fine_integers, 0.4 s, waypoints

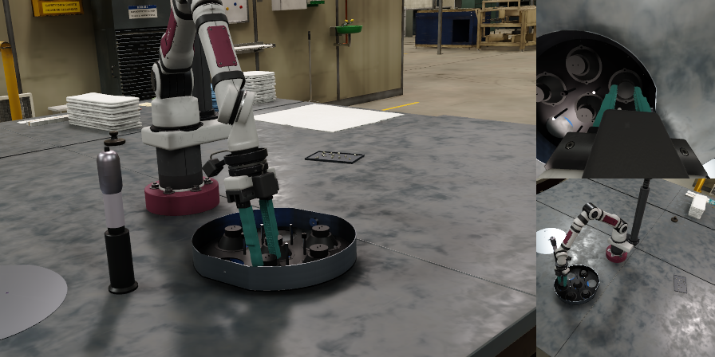R 457 -142 46, 20 2 -98, 8 -100 0, 30. Camera 1169 -741 435, -73 63 -27, 66 75 -5
45697,-14151,4599,-31134,-1186,-3186,2974

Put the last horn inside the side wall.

45699,-14015,4354,-31139,-1180,-3188,48
